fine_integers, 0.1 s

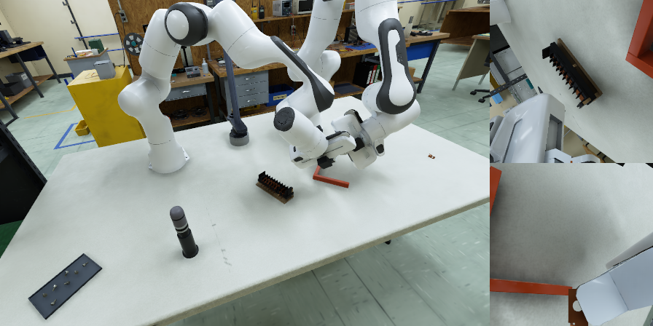R 462 204 884, -4 69 -72, 50 64 59, 0. L 440 233 897, -15 -87 -48, 47 36 -81, 1. Camera 993 -254 1360, -78 21 -59, 31 95 -7
46180,20420,88395,-6753,-26337,-10445,0,44039,23307,89691,7425,24910,-15340,85

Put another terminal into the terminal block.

46180,20420,88397,-6756,-26337,-10446,0,44040,23307,89698,7426,24909,-15344,1385
